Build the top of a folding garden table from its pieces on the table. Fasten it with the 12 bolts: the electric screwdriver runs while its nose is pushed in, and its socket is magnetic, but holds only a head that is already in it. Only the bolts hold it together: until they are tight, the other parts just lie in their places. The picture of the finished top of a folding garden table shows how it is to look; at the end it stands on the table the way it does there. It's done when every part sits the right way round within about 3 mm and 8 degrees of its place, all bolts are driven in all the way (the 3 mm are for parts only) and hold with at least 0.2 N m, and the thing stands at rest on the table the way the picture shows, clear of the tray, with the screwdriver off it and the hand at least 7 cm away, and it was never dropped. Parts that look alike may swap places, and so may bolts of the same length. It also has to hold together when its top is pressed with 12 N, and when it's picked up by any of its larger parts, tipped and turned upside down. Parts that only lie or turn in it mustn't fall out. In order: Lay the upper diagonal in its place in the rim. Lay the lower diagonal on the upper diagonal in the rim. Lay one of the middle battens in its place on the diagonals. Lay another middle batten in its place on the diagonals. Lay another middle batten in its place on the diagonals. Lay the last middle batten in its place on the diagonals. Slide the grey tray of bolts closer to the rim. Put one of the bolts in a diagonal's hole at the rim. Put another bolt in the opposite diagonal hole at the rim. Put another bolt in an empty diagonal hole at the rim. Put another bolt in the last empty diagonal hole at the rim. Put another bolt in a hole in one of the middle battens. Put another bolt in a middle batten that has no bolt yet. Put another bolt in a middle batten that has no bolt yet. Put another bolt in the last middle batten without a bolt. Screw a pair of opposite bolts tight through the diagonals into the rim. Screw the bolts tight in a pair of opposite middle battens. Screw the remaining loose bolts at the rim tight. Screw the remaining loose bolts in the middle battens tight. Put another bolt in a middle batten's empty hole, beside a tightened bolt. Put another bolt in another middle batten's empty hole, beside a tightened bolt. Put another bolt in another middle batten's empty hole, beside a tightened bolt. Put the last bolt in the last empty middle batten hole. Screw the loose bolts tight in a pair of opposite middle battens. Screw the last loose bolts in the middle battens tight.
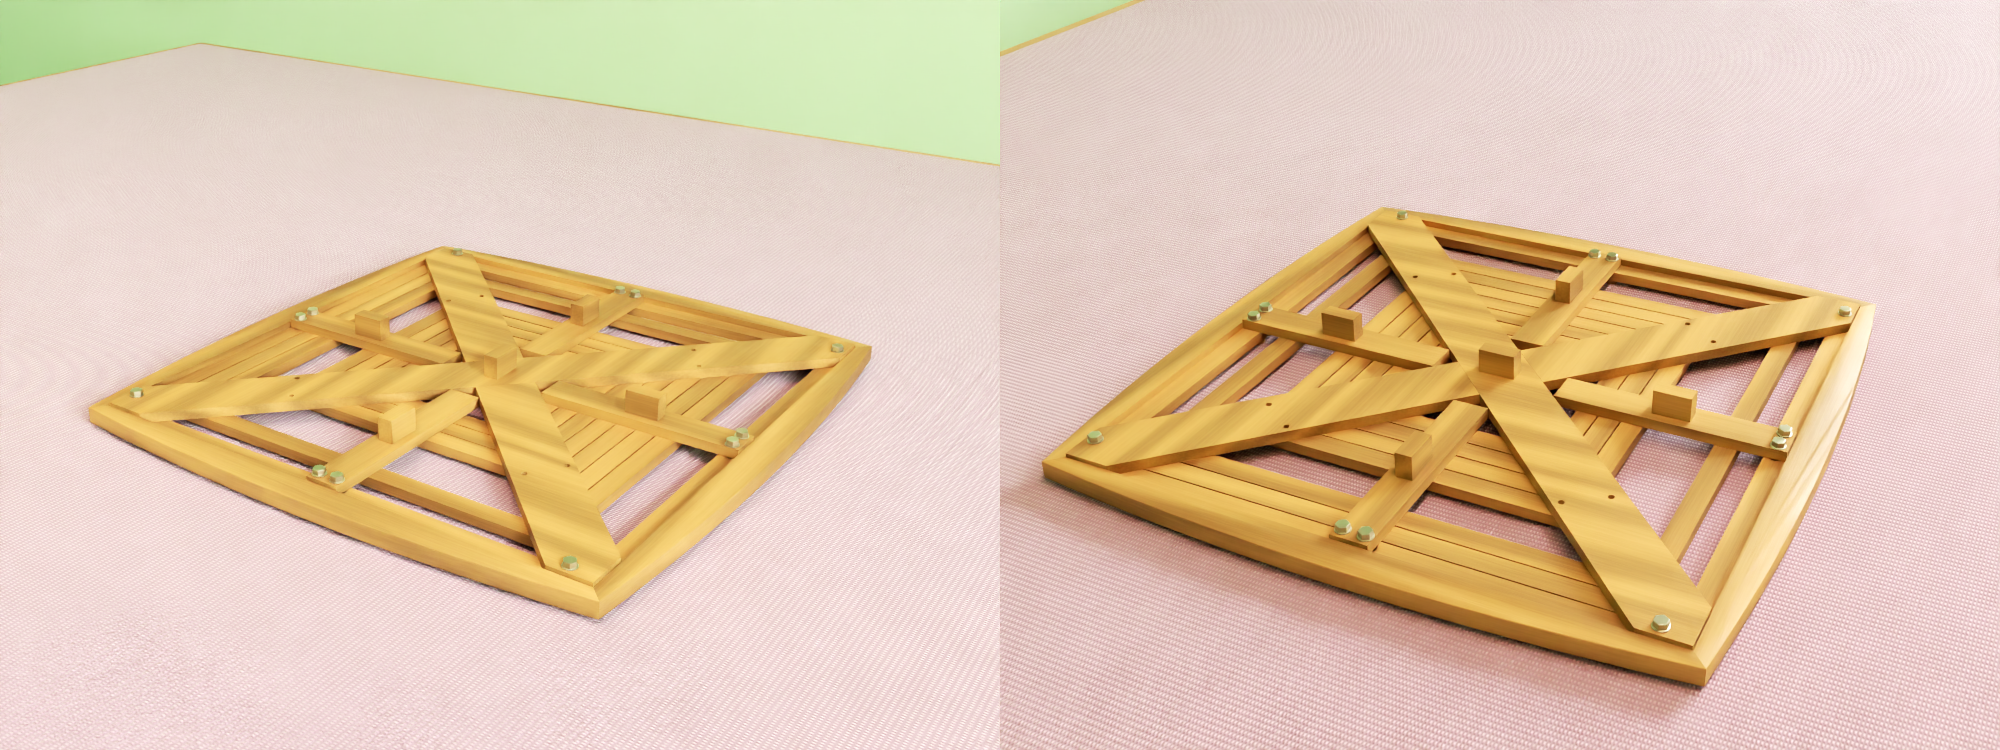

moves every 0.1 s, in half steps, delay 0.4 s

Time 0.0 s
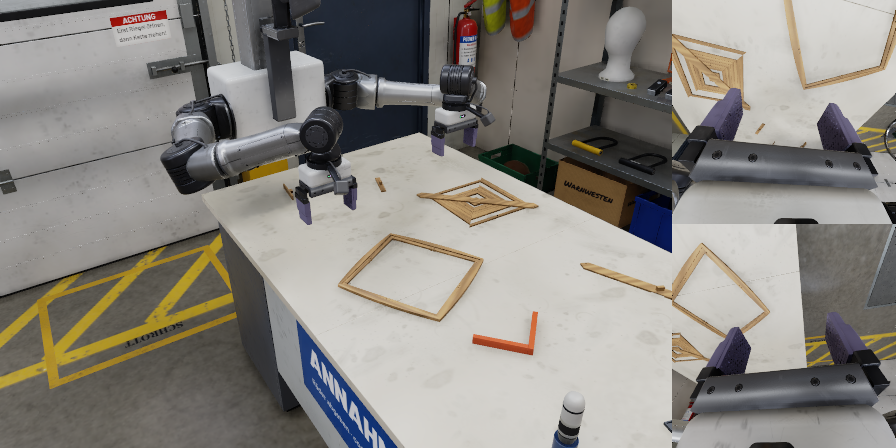C530 R488639501499600501413500451094e415619525 L571646589500600499413499450094e592635660

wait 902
L500502502
L504508508500498500500
L508516518500494500460e504490530
L514526530500490500460e507480552
L523538544500486500460e505478570
L529550556500482500460
L531558564500478500465
L531562566500478500500
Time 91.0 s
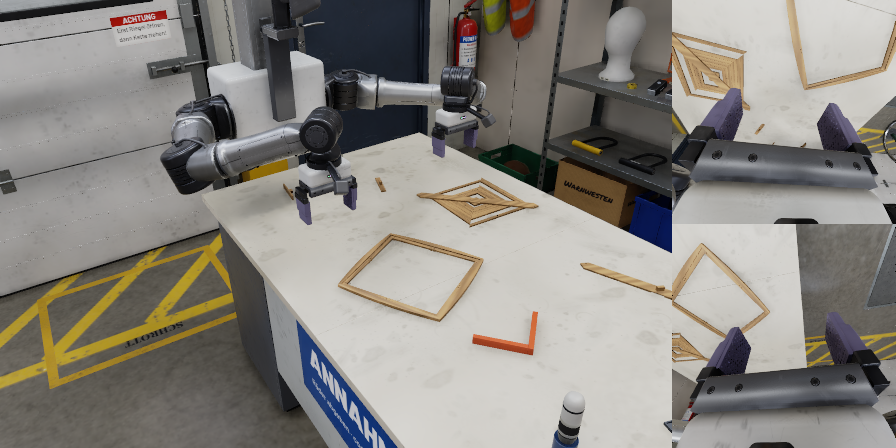C530 R488639501499600501413500451094e415619525 L572648591500600499414499449094e592634663

L533558566500478500500
L533558564500478500500
L531556564500480500500
L531556564500480500500
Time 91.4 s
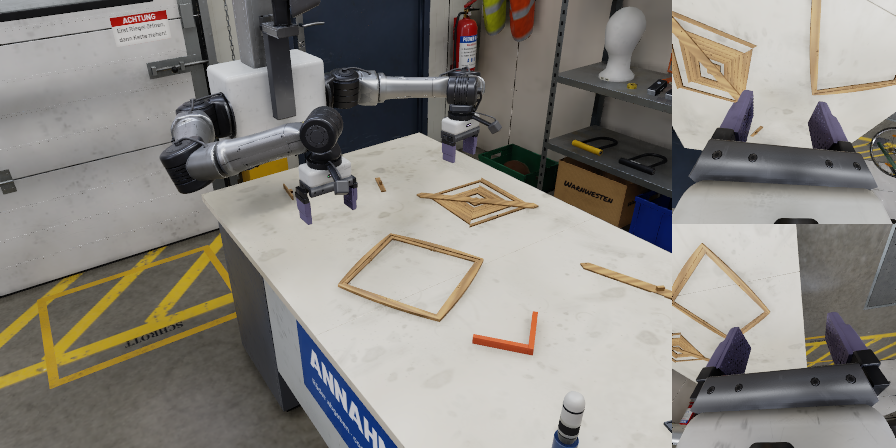C530 R489639501499600501413500451094e415618525 L578659602500600499422499438065e593632680

L533556564500478500500
L531556564500478500500
L531554562500480500500
L531556564500480500500
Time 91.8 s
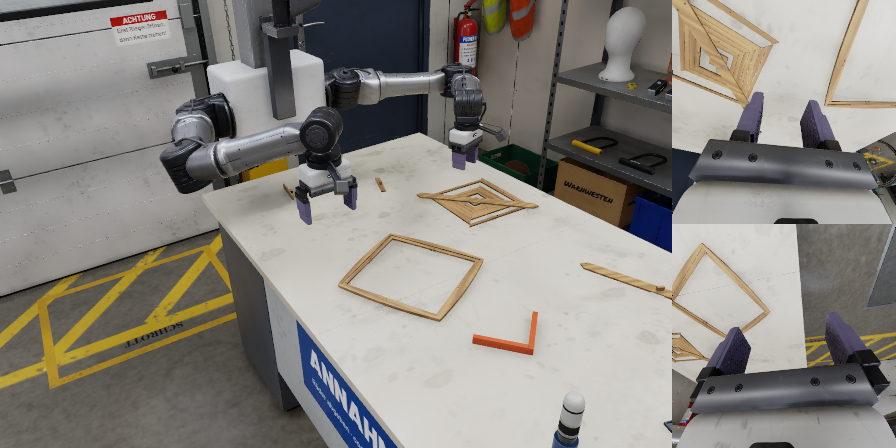C530 R489639501499600501413500451094e415618525 L586671617500600499433499426048e590632698

L531558566500478500500e477488548
L531558568500478500500
L529554564500480500500
L527546556500482500500
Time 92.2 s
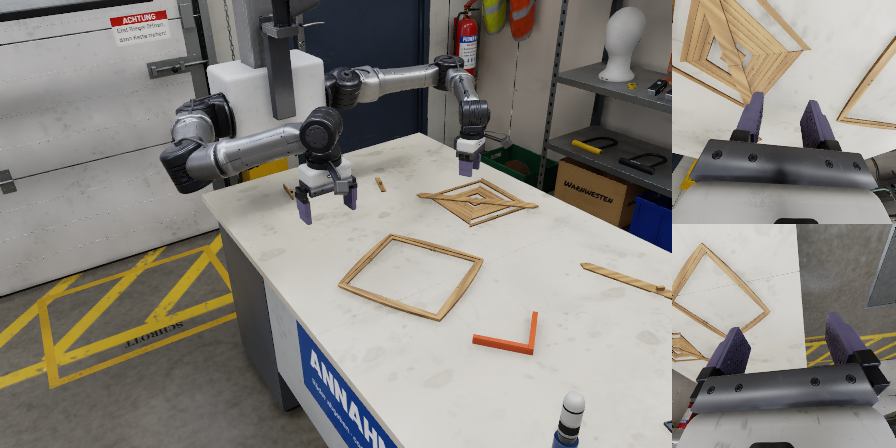C530 R488639501499600501413500451094e415618525 L593684631500600499446499416048e586629712

L523540544500484500500
L514528530500490500500
L508516518500494500500
hold
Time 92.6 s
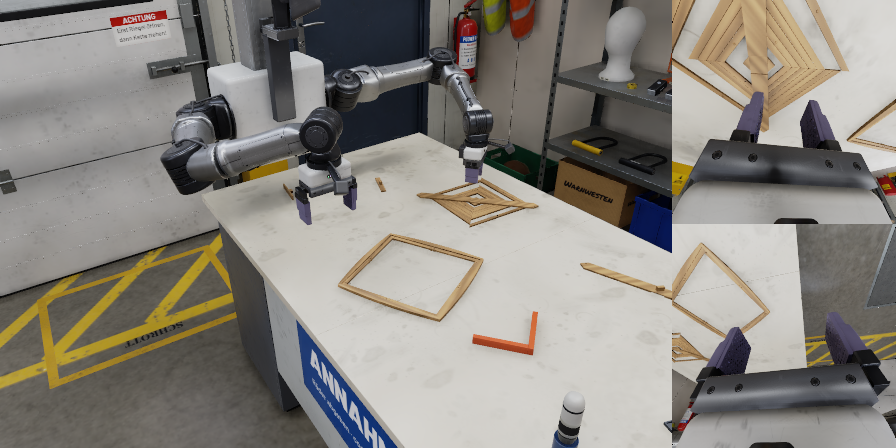C530 R488639502499600501413500451094e415619525 L599697645500600499460499408048e581626721

hold
hold
hold
L500500500
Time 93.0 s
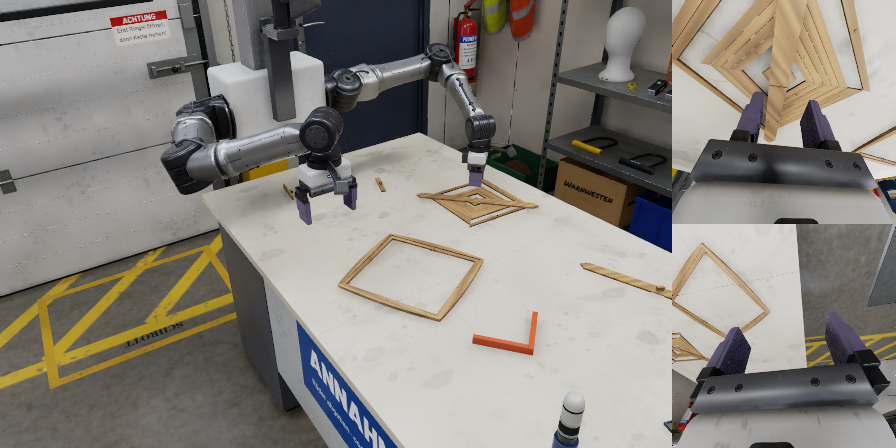C530 R488639501499600501413500451094e415619525 L603703653500600499468499405048e580624724

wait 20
L500500500500500500494
L500510500
L502526502
L502544504500500498504
L504560504
L504558504
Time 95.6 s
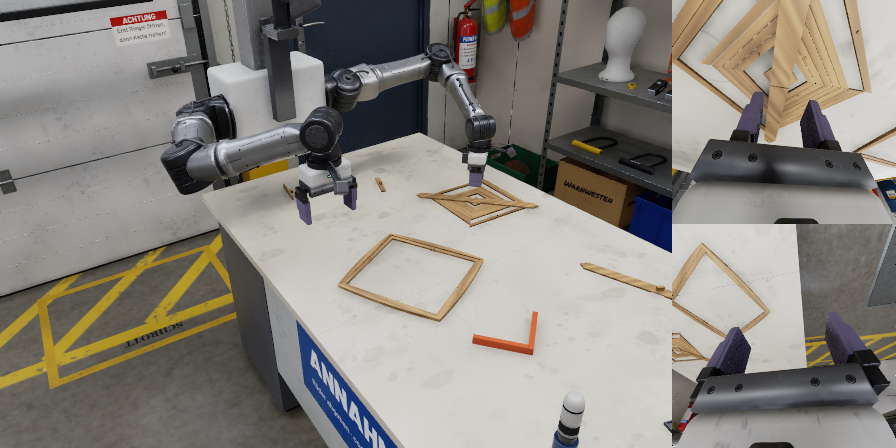C530 R488639501499600501413500451094e415619525 L603703653500600499469499405048e580624724

L502544502
L500528504
L500518502
L502512500
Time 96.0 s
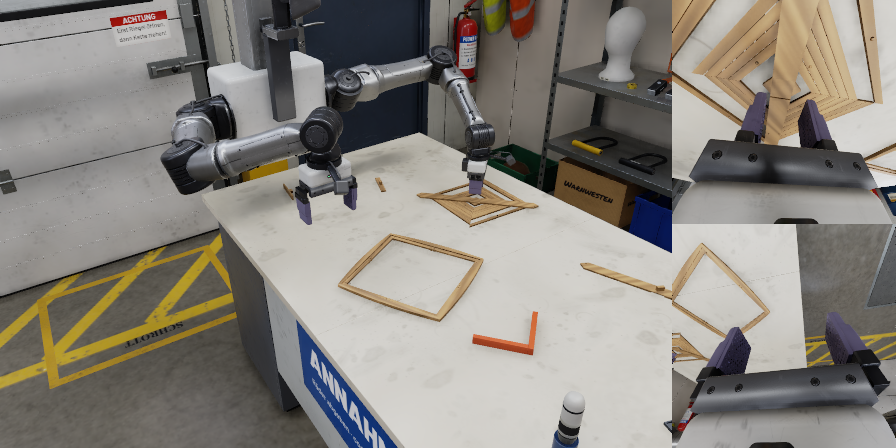C530 R488639501499600501413500451094e415619525 L604713654501600499469499405042e581626721

L502510500
L500506500
hold
hold
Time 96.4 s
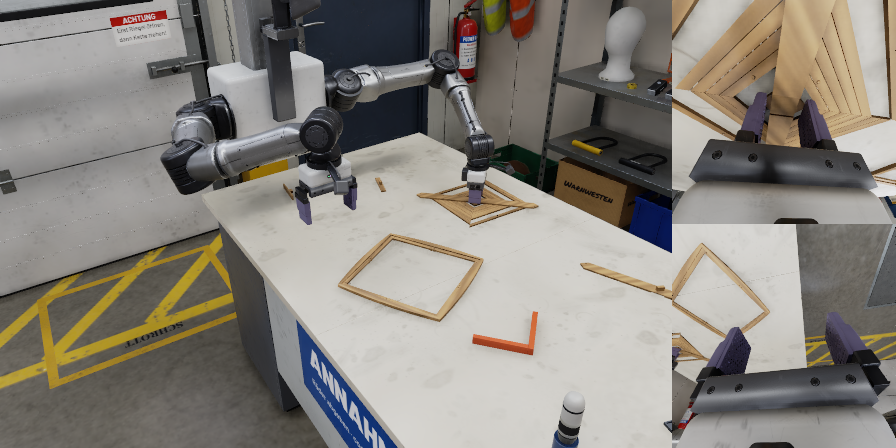C530 R488639501499600501413500451094e415619525 L604720654501600499469499405042e582629719

L500500500500500500460
L500500500500500500460
L500500500500500500460
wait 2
L500500500500500500466
hold
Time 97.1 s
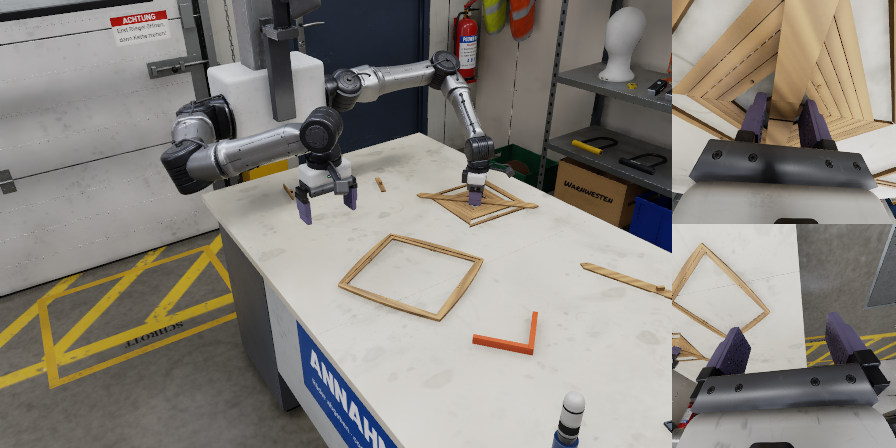C530 R488639501499600501413500451094e415619525 L604721654501600499469499405042e583630718

hold
hold
hold
hold
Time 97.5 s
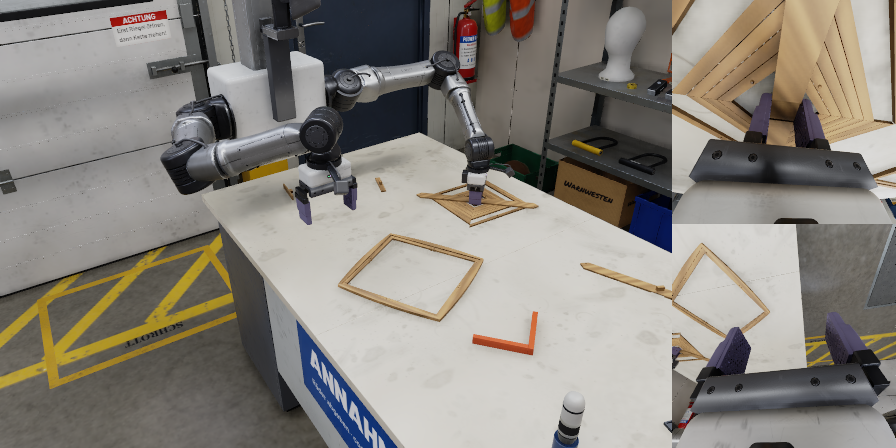C530 R488639501499600501413500451094e415619525 L604721654501600499469499405031e583629718

hold
L500498500
L500494500
L500484500
L500468500
L500454500
L500454500
L500462500
L502478498
L500494500
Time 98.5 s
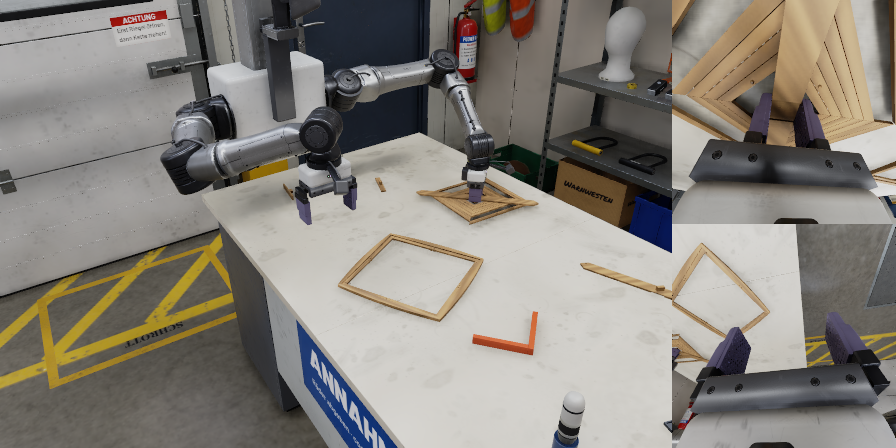C530 R488639501499600501413500451094e415619525 L604718654501600499469499405031e582628720

L500500500
hold
hold
hold
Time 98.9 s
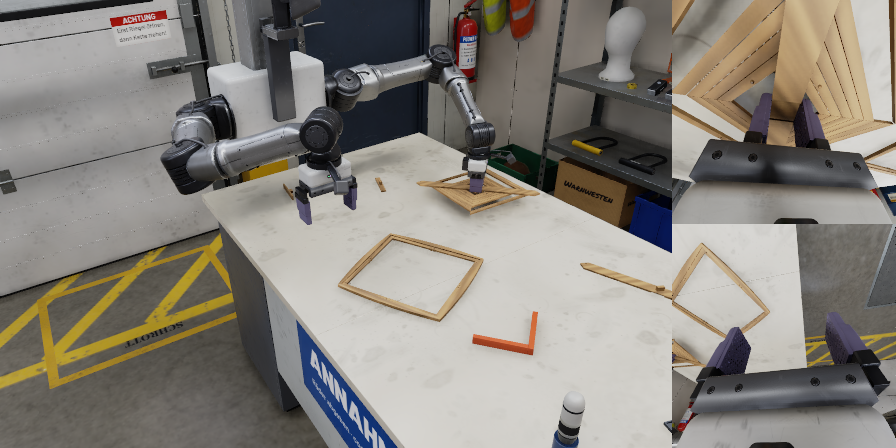C530 R488639501499600501413500451094e415619525 L604710654501600499469499405031e580625722

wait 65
L496498492
L490498482500498500500
L479496464500494500500
L467494448500492500500
L459494435500490500500
L451494425500488500500
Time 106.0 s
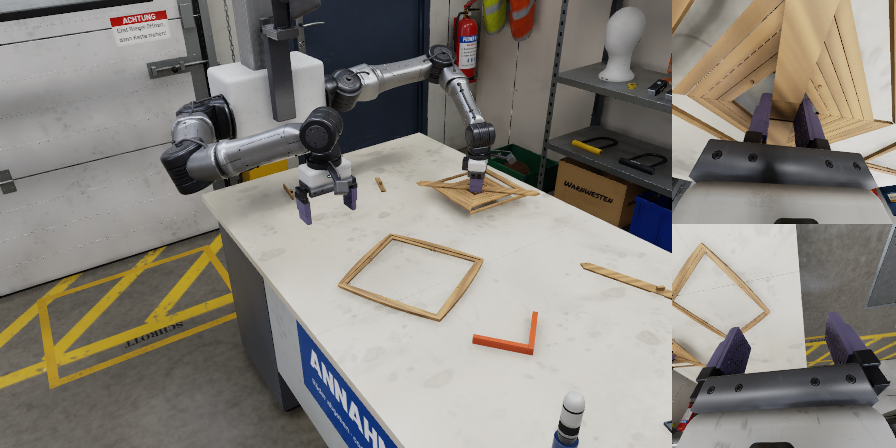C530 R488639501499600501413500451094e415619525 L604710653501600499469499405031e581625722

L449492421500488500500
L449492423500490500500e523530440
L449492423500488502500
L451492419500488500500
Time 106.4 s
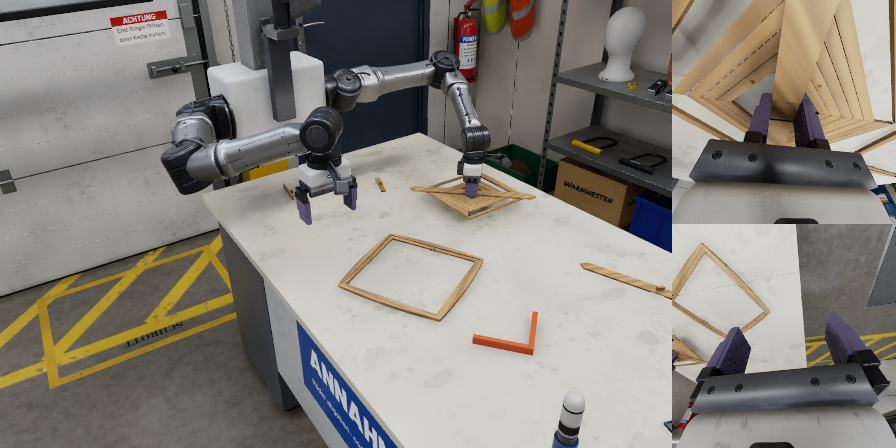C530 R488639501499600501413500451094e415619525 L597709643501600499474499403031e584630716

L449494419500488500500
L449492421498488500500
L451494423500488500500
L449494421500488500500e507526412
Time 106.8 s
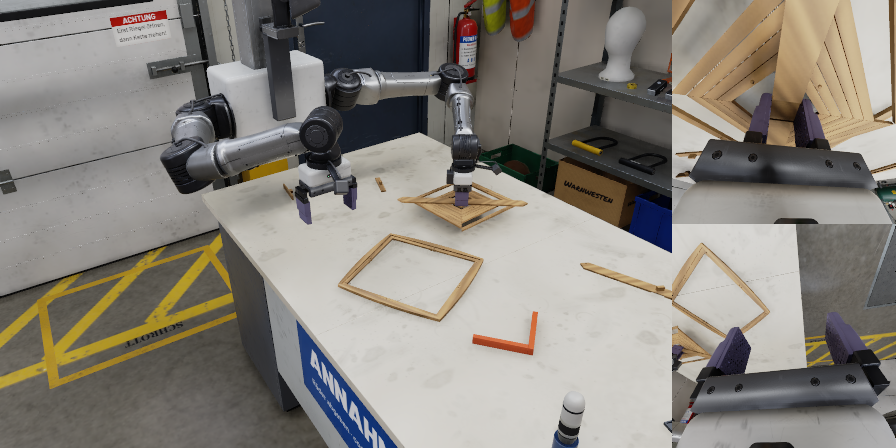C530 R488639501499600501413500451094e415618525 L585707626501600499484499401031e588637703

L447492419500488500500
L447490419500488500500
L447492421498488502500
L449494421498488500500
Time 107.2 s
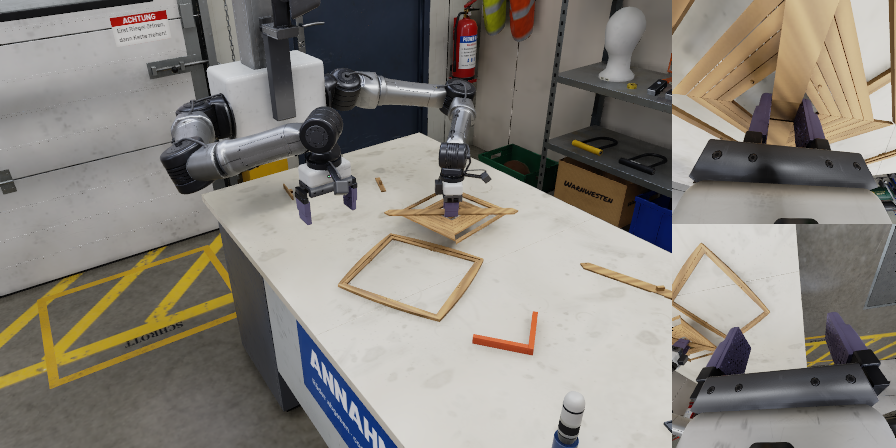C530 R488639501499600501413500451094e415619525 L574706609501600500493500400031e591646686

L451494421500488500500
L451492421500488500500e479510408
L449492421500488500500
L451494421498488500500
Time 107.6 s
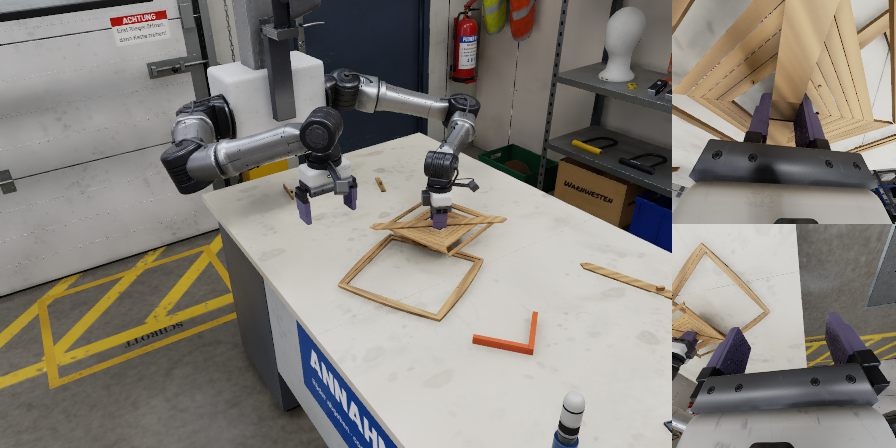C530 R488639501499600501413500451094e415619525 L562704591501600499503499400031e590651666

L453498427498490500500
L459504437500492500500
L471516452500494500500
L484526470498494500500
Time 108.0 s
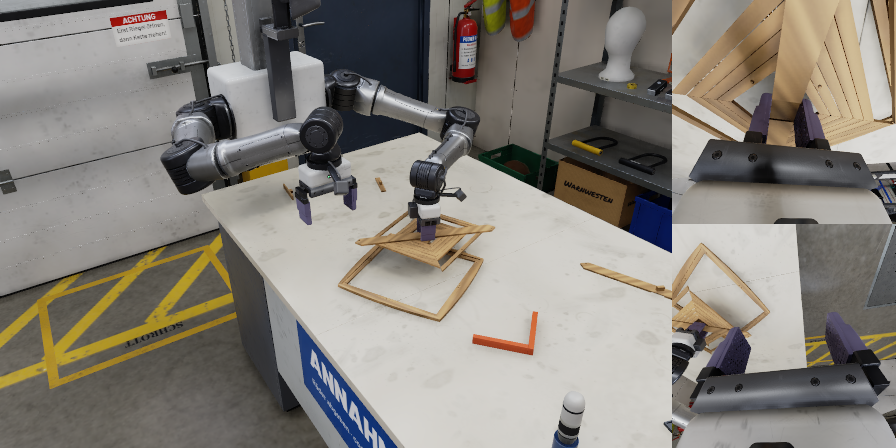C530 R488639501499600501413500451094e415619525 L550703574501600500512500401031e585654646

L492534486
L498534496
L500526500
L500516500
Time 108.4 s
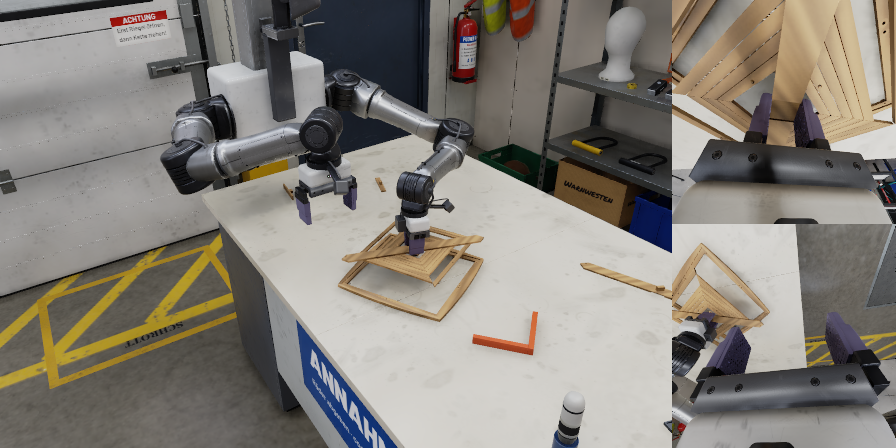C530 R488639501499600501413500451094e415619525 L541705560501600500519500402031e578657632

L500508500
hold
hold
L502500500502500500500
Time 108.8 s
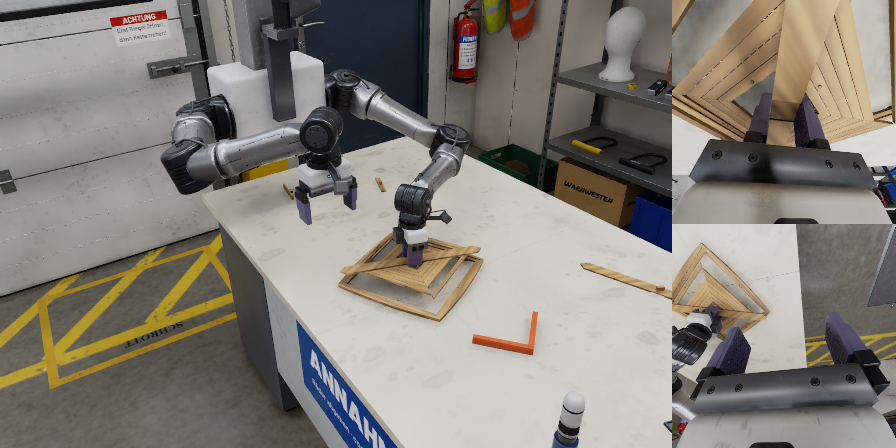C530 R488639501499600501413500451094e415619525 L540711558501600499521499402031e575661630

hold
L500498500
hold
hold
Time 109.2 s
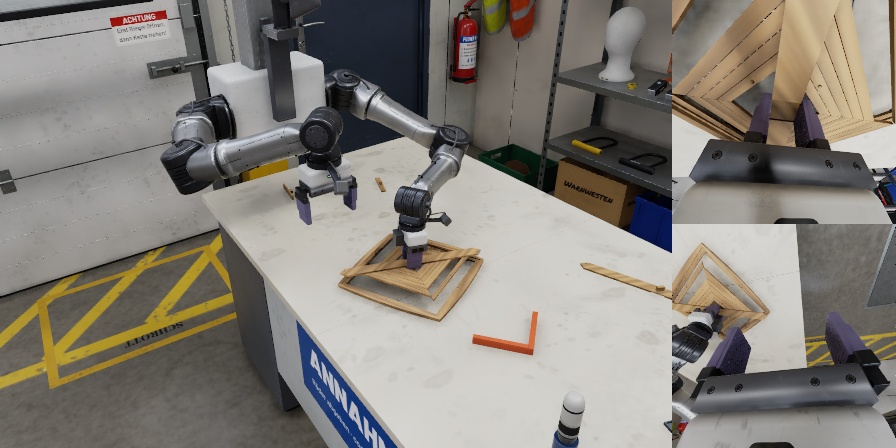C530 R488639501499600501413500451094e415619525 L540713558501600500521499402031e575661630

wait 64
L498506498
L498514498498500502500e498502500
L496520498
L498522500498500502500
L500520498
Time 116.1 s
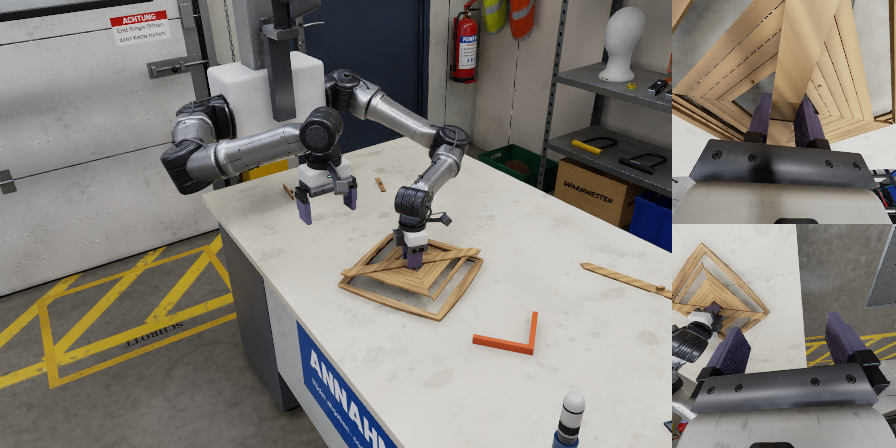C530 R488639501499600501413500451094e415619525 L540713558501600500521500402031e575661630

L502514498500498502500
L502508500
L504504502500500500500
L504502502
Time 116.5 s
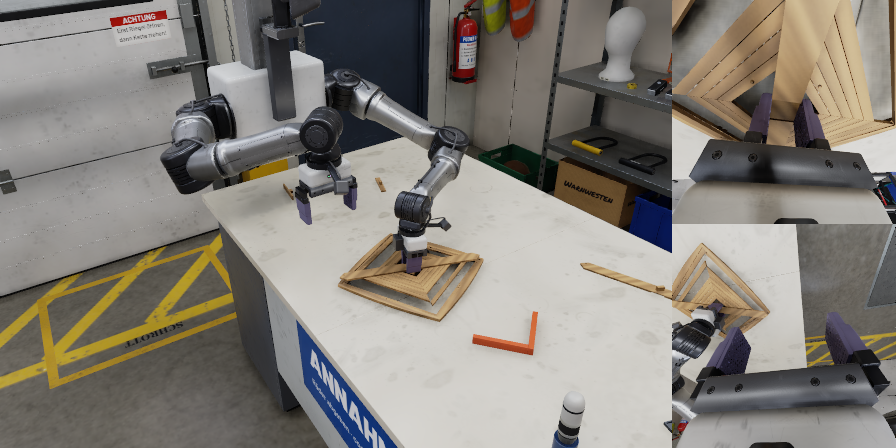C530 R488639501499600501413500451094e415619525 L540717558500600499521499402031e574663631

L504500502
L504500500
L502502500500500498500
L500506500
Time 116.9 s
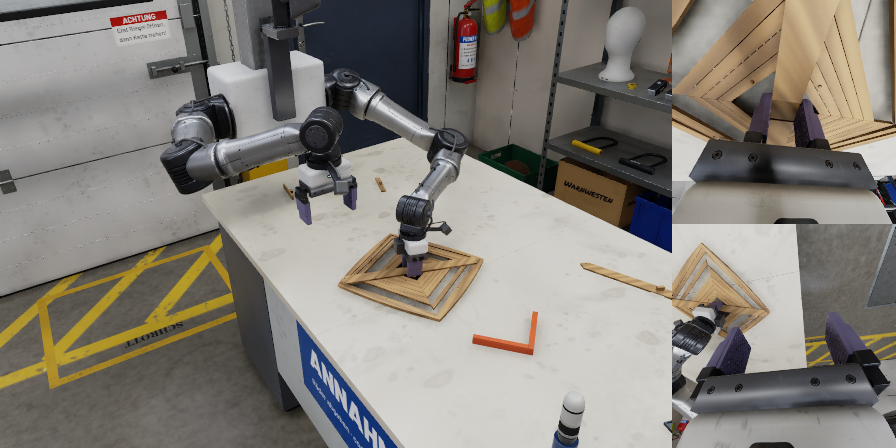C530 R488639501499600501413500451094e415619525 L540719558499600499521499402031e574664631

L498506500502500498500
L498504500502500498500
hold
L498502500
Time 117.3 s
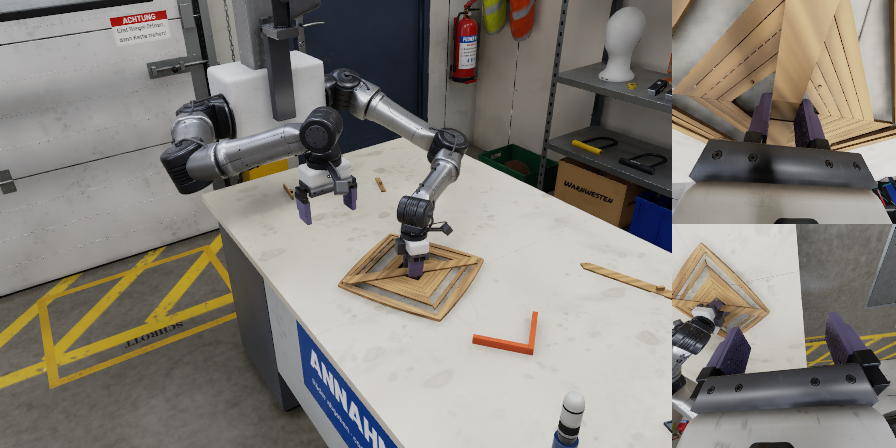C530 R488639501499600501413500451094e415619525 L541720558500600499521499402031e574664631

L496502498
L496502500
L498502502
L500502504
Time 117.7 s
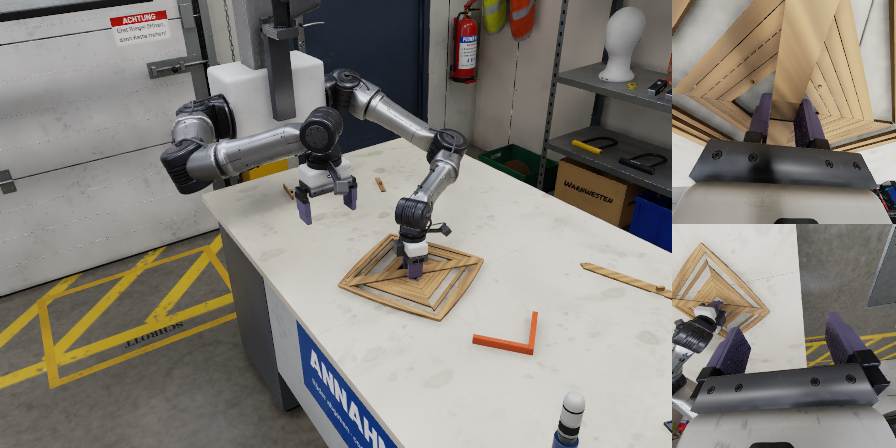C530 R488639501499600501413500451094e415619525 L541721558501600500521500402031e574664631

L502502504500500500500
L504502502
L504502500
L504502498
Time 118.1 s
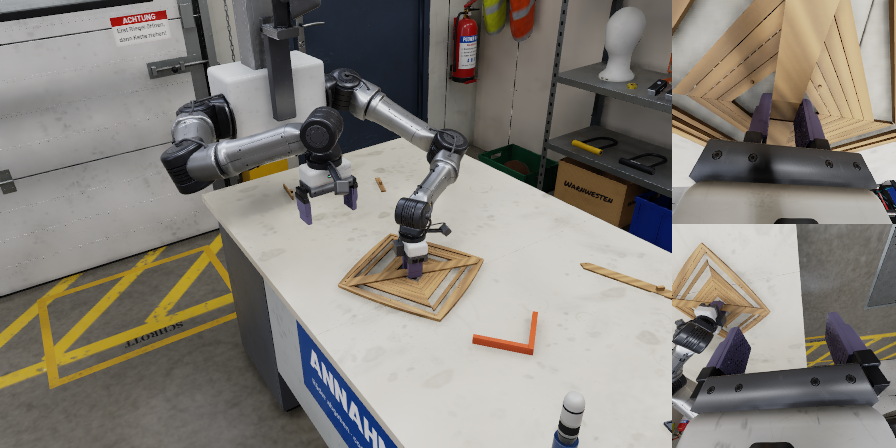C530 R489639501499600501413500451094e415619525 L540721558502600500521499402031e574664631

L502502496
L500502496
L498502496
L496502498
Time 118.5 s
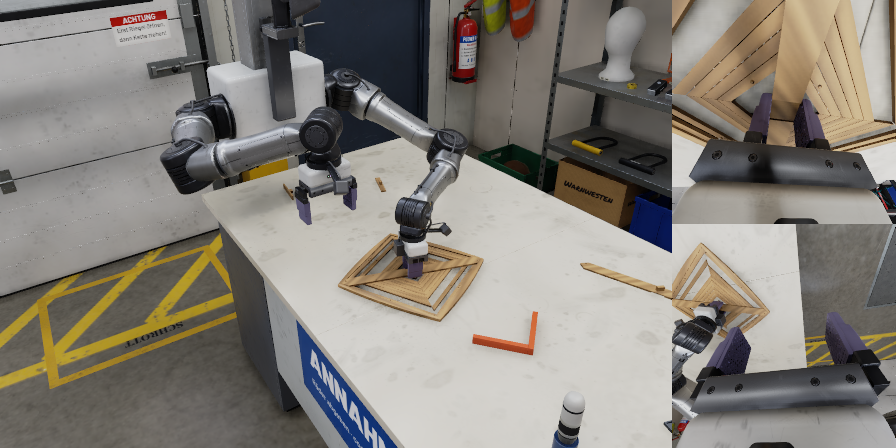C530 R488639501499600501413500451094e415619525 L541721558501600500521499402031e574664631

L496502500
hold
L498502500
hold
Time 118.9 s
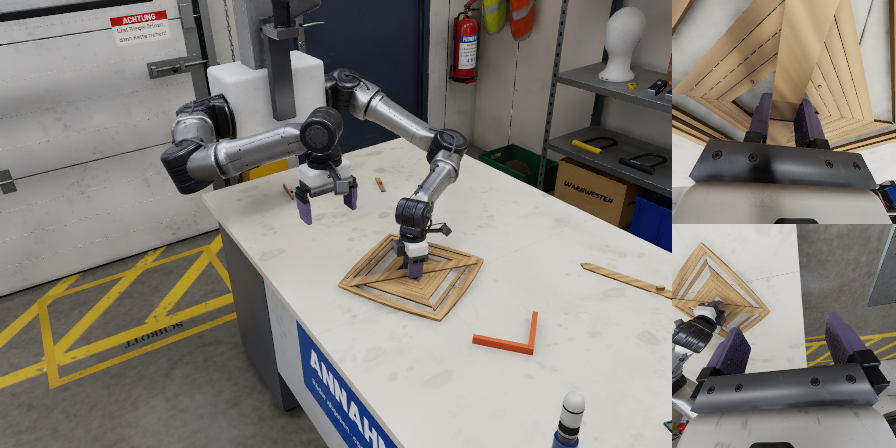C530 R489639502499600501413500451094e415619525 L541721558501600500521499402031e574665631

hold
hold
hold
hold
hold
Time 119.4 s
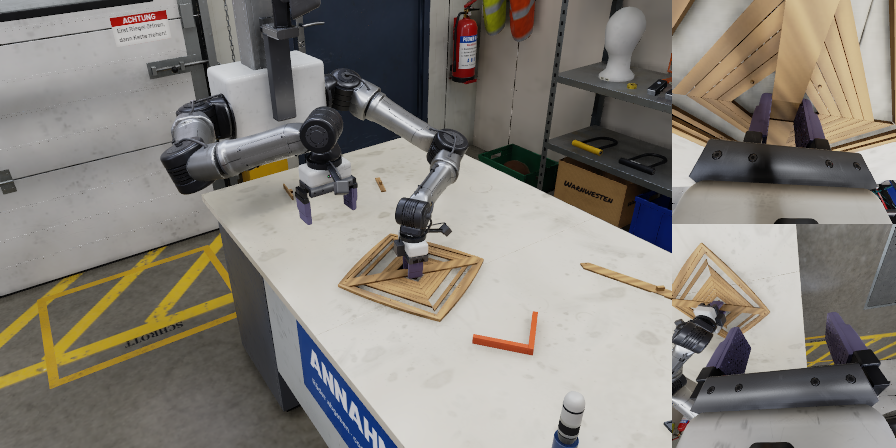C530 R489639501499600501413500451094e415619525 L541721558501600500521499402031e574665631

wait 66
L498500500
hold
hold
L500500500500500498515
L500500500500500498511
hold
hold
hold
hold
hold
hold
hold
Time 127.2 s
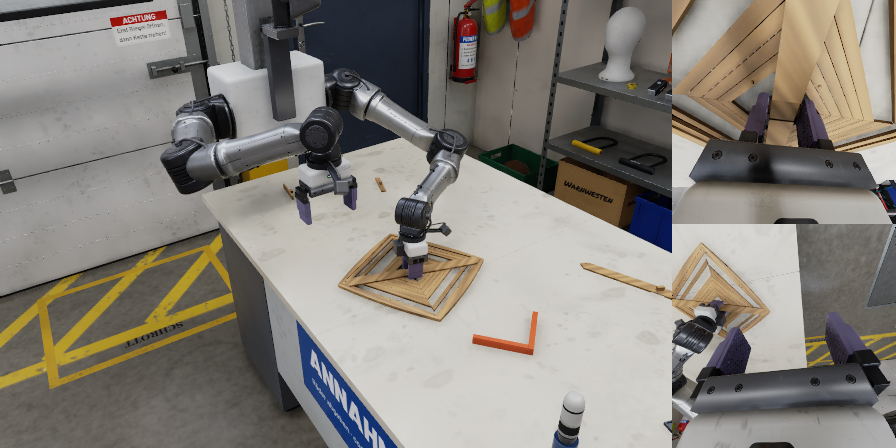C530 R488639501499600501413500451094e415619525 L540721558502600500521499402041e574665631

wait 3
L500498500
L500494500
L500484500
L500472500
L504460504500504500500e512476502
L512450512500508500500
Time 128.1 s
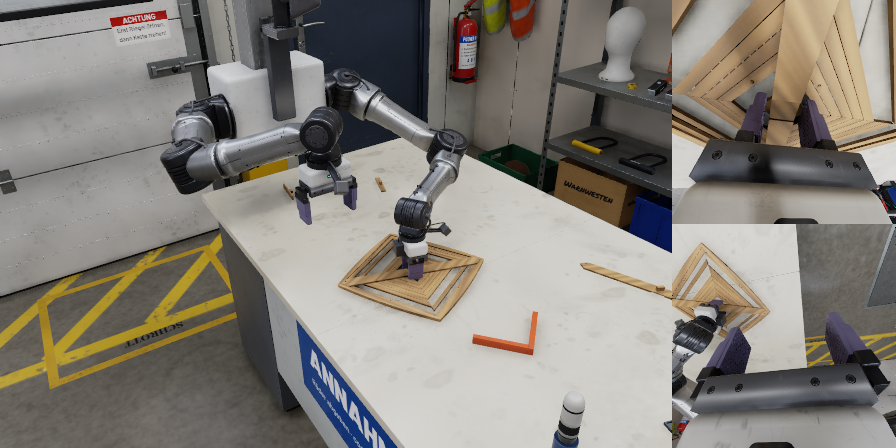C530 R488639501499600501413500451094e415619525 L540720558502600500521499402042e574664630

L524446526500518502500
L537448541500530502500
L547452553502538500500
L555458559502542500500
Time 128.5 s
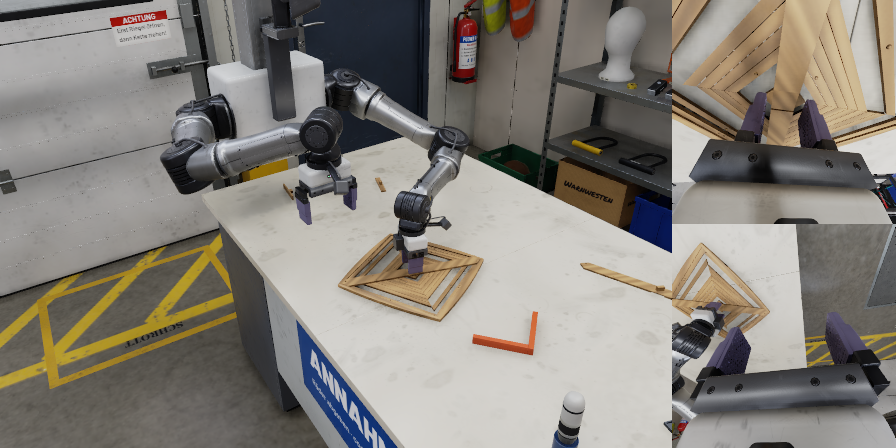C530 R488639501499600501413500451094e415619525 L541715558502600499520499402042e575661631

L559460561500544500500
L559460565500546500500
L559460565500548500500e527460576
L557460565502546500500
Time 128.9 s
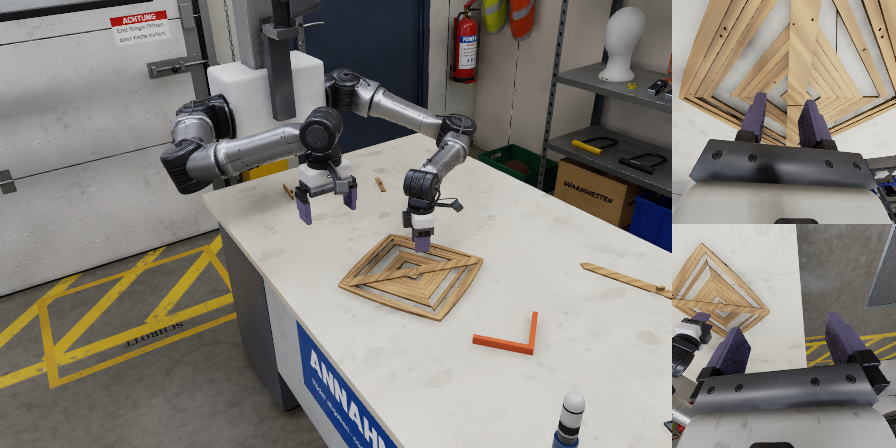C530 R488639501499600501413500451094e415619525 L548703566502600499499499400042e582655640

L553464561502542500500
L549468553500540502500
L537474541500532502500
L524482528500520500500
